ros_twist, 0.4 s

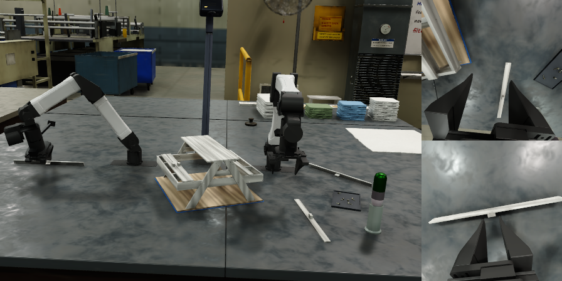R 147 -648 39, -40 -2 -91, -3 100 -1, 30. L 398 295 111, -1 1 -100, 1 100 1, 75. Camera 1751 82 589, -96 -3 -27, -4 100 3

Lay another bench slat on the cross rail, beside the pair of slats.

right_twist: {linear: {x: -0.004, y: -0.002, z: -0.007}, angular: {x: 0.00, y: 0.03, z: -0.01}}
right_gripper: {position: 0.030}
left_twist: {linear: {x: 0.000, y: 0.000, z: 0.000}, angular: {x: 0.00, y: 0.00, z: 0.00}}
left_gripper: {position: 0.075}
